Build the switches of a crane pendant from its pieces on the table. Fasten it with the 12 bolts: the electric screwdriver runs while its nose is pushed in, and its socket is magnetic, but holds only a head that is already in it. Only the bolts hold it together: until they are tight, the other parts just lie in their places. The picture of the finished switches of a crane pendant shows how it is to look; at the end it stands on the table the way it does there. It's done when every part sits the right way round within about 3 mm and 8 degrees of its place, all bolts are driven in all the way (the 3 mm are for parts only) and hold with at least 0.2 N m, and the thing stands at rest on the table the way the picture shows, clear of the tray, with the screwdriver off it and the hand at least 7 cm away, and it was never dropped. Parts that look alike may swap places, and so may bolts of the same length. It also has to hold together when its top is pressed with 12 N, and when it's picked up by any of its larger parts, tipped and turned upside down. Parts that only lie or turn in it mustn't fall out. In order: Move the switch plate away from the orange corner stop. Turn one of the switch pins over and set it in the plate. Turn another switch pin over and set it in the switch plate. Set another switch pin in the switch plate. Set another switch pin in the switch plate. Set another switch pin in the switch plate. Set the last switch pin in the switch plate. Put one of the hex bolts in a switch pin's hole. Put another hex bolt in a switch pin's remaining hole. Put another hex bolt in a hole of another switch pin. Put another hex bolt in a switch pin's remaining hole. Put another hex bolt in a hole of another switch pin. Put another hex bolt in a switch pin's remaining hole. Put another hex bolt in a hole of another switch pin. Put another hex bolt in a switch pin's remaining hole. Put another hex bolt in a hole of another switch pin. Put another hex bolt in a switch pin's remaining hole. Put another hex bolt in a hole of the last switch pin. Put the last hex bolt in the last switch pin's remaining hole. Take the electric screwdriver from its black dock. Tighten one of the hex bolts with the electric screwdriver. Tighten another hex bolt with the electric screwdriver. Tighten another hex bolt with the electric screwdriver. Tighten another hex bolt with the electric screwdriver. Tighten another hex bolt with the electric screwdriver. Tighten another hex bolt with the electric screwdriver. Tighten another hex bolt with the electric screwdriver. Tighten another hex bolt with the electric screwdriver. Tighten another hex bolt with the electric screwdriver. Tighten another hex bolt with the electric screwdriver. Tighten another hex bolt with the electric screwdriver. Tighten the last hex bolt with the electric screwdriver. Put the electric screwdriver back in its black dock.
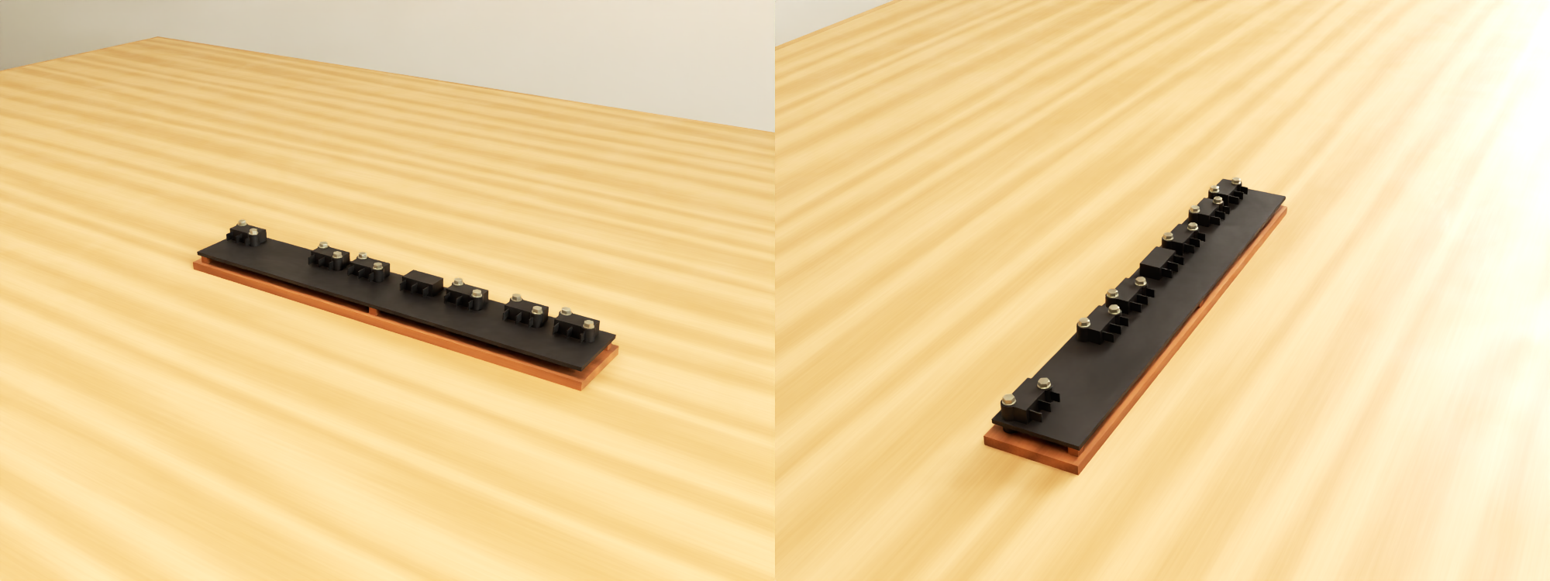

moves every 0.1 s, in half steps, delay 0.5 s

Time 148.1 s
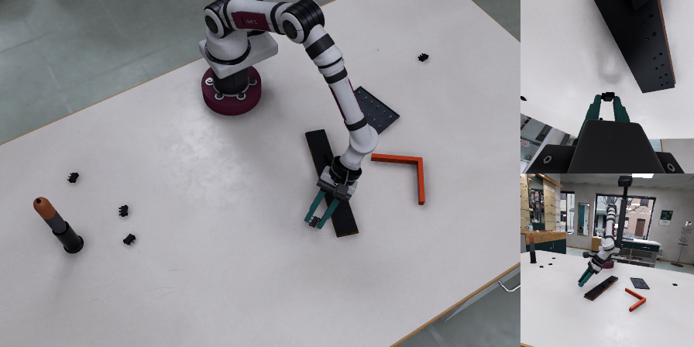C559 R531784383461579453589519459022

R544504503497460484500
R541506501502464483500
R537506502505470485500
R529506502505478487500
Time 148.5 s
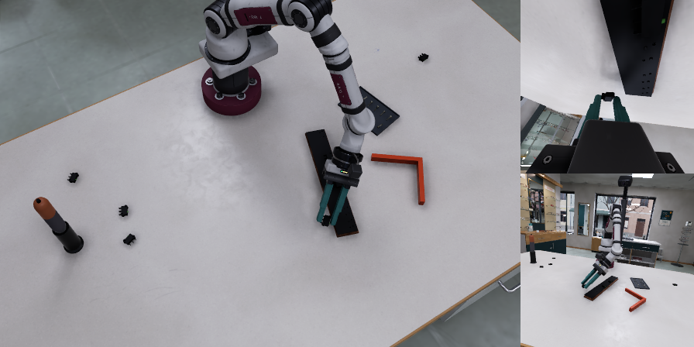C559 R540784384479569431598517487022

R521508502504484491500
R515510501503488493500
R510510500501492496500
R506508501502494498500
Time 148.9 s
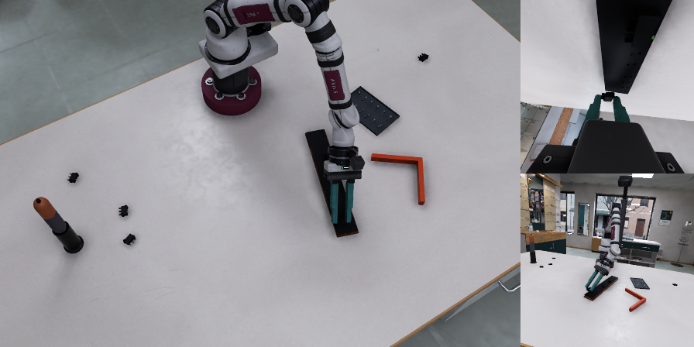C559 R549784385506568427599507514022

R502508500
hold
hold
hold
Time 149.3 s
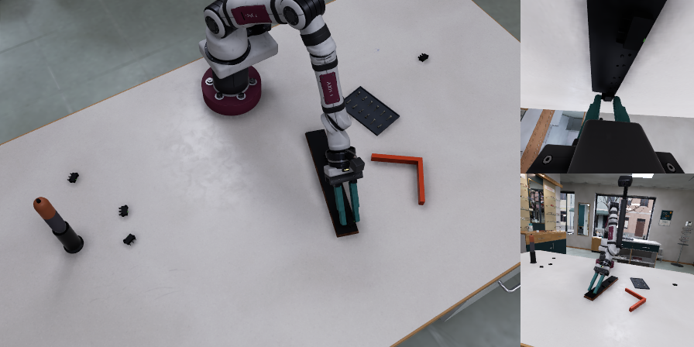C559 R553786386518569430597500525022

hold
hold
hold
hold
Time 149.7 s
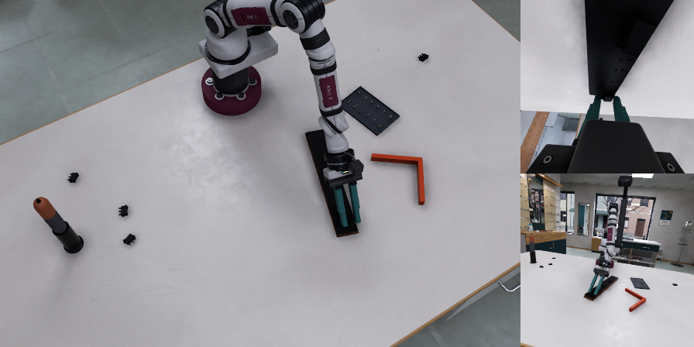C559 R554787386520570431596499527022

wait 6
R500502500500500498500
R502504502497502497500
R500506502
R500504500
R500504498
R500504500
hold
hold
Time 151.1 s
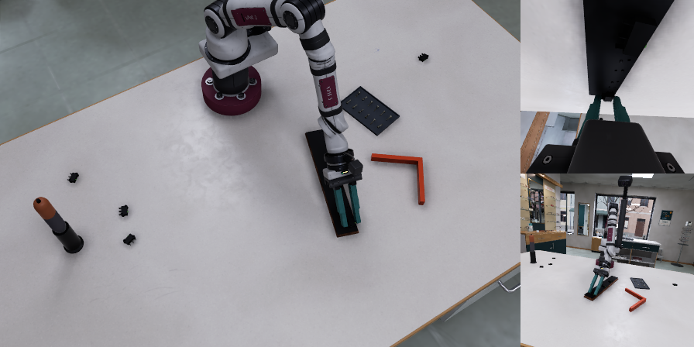C559 R554788386520568430596498526022

hold
hold
hold
hold
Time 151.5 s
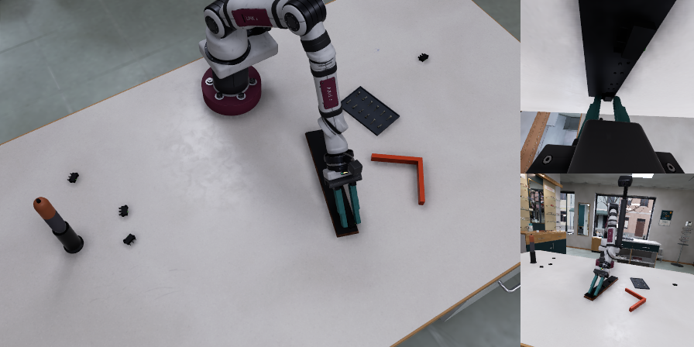C559 R554788386521568430596498526022

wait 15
R500502500500500500509
hold
hold
hold
hold
R500494500
R500486502
R507476513
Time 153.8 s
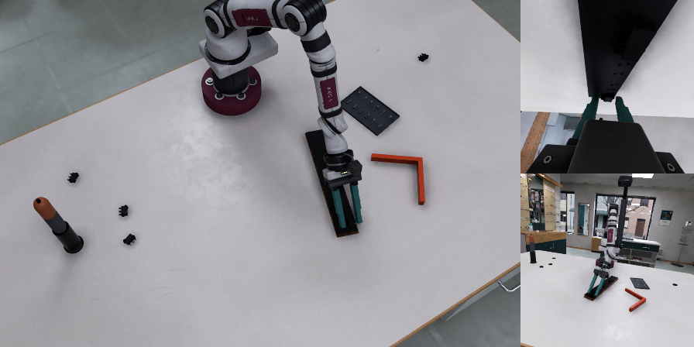C559 R554789386520568430597498526031

R514468528502502500500
R525468548503506497500
R535476564503508495500
R540482579503508495500
R546486588503508493500
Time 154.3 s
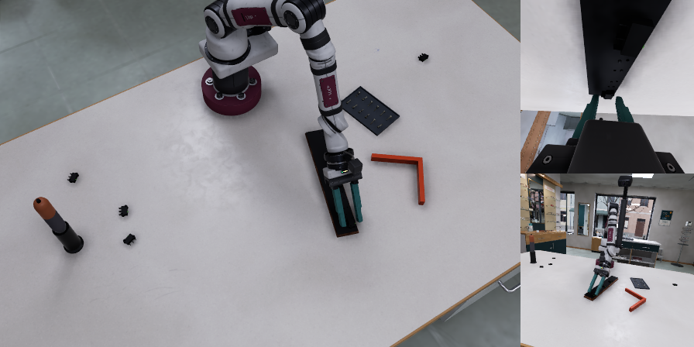C559 R554786387521568430596498526031

R547490592503510493500
R547494594503510493500
R548496596503510493500
R548498596504510491500
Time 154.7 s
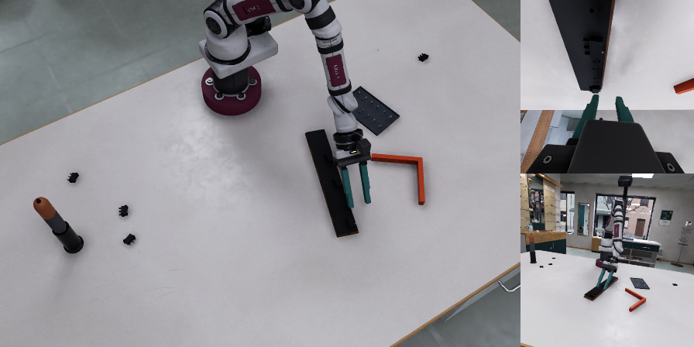C559 R561780400519569430598495521031

R548498596508512490500
R548496596510512490500
R550496598512514489500
R551498599514516489500
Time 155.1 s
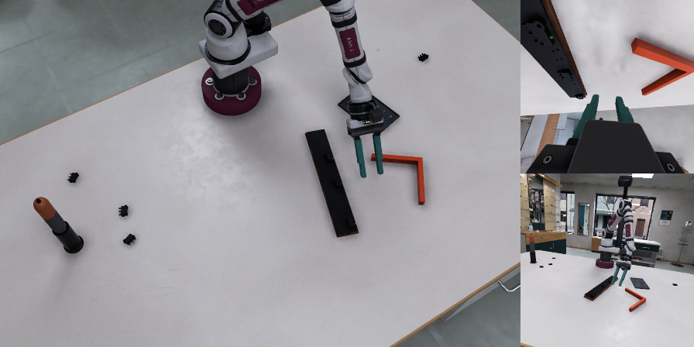C559 R570778420517569429598490514031

R549502600518518488500
R546504598519520486500
R548506598521522485500
R550506598526524486500
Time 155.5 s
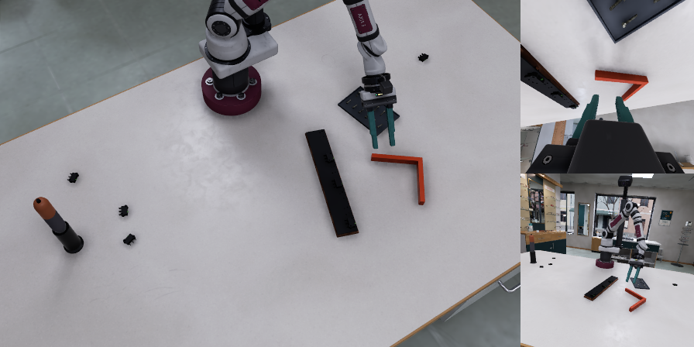C559 R580777440516571432598482504031

R549504600530524485500
R549502602531526485500
R549504602534526488500
R551504601539526489500
